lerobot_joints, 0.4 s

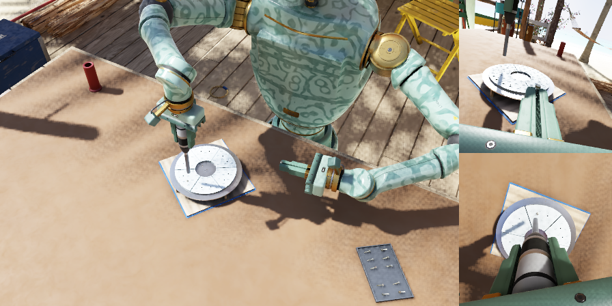R joints 125 23 -103 77 144 -109 86, 594 -129 216, 0 1 -100, 1 -100 -1, 33. L joints 63 64 -74 114 -21 38 -118, 465 108 121, 14 -99 -7, -99 -15 1, 2. Torso joints 201. Base. Camera 1157 340 976, -57 -34 -75, -51 86 0
{"right_j1.pos": 125.4, "right_j2.pos": 23.2, "right_j3.pos": -103.2, "right_j4.pos": 77.4, "right_j5.pos": 144.5, "right_j6.pos": -108.9, "right_j7.pos": 86.2, "right_grip.pos": 30, "left_j1.pos": 62.6, "left_j2.pos": 63.9, "left_j3.pos": -74.4, "left_j4.pos": 113.7, "left_j5.pos": -21.4, "left_j6.pos": 37.5, "left_j7.pos": -118.3, "left_grip.pos": 2, "t1.pos": 201.2, "forward.pos": 0.0, "left.pos": 0.0, "turn_left.pos": 0.0}

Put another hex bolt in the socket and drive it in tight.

{"right_j1.pos": 131.7, "right_j2.pos": 16.9, "right_j3.pos": -103.0, "right_j4.pos": 78.4, "right_j5.pos": 152.1, "right_j6.pos": -110.8, "right_j7.pos": 94.0, "right_grip.pos": 21, "left_j1.pos": 62.6, "left_j2.pos": 64.0, "left_j3.pos": -74.4, "left_j4.pos": 113.7, "left_j5.pos": -21.4, "left_j6.pos": 37.5, "left_j7.pos": -118.3, "left_grip.pos": 5, "t1.pos": 201.3, "forward.pos": 0.0, "left.pos": 0.0, "turn_left.pos": 0.0}
